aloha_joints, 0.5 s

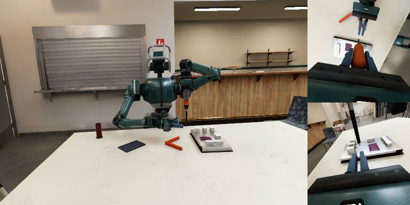R joints 42 23 -54 92 -70 44 -64, 452 90 101, 0 98 -17, 100 0 0, 9. L joints 115 30 -90 88 -69 103 -32, 460 121 288, 0 0 -100, -100 5 0, 34. Torso joints 290. Base. Camera 1565 -147 467, -98 6 -18, 6 100 -4
[1.999, 0.521, -1.563, 1.541, -1.200, 1.798, -0.558, 0.31, 0.733, 0.405, -0.949, 1.613, -1.220, 0.769, -1.110, 0.08, 0.290, 0.000, 0.000, 0.000]

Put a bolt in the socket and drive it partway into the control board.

[1.985, 0.624, -1.609, 1.325, -1.291, 1.849, -0.888, 0.00, 0.929, 0.591, -1.048, 1.613, -1.171, 1.041, -0.658, 0.09, 0.290, 0.000, 0.000, 0.000]
